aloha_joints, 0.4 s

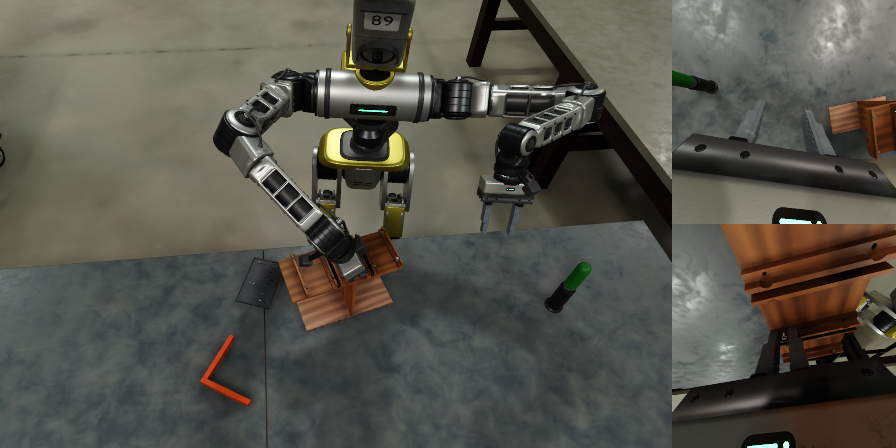R joints 109 18 -120 75 -36 66 104, 476 -15 974, -23 40 -89, -91 -42 4, 13. L joints 134 74 -115 127 -91 81 52, 408 291 1063, 42 0 -91, 0 -100 0, 50. Torso joints 397. Base. Camera 1067 -77 1880, -62 0 -78, -4 100 3
[2.330, 1.291, -2.013, 2.220, -1.581, 1.413, 0.909, 0.45, 1.907, 0.308, -2.097, 1.313, -0.636, 1.148, 1.820, 0.12, 0.397, 0.000, 0.000, 0.000]

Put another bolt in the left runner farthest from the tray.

[2.330, 1.289, -2.013, 2.221, -1.581, 1.414, 0.911, 0.45, 1.967, 0.393, -2.061, 1.384, -0.645, 1.183, 1.750, 0.12, 0.397, 0.000, 0.000, 0.000]
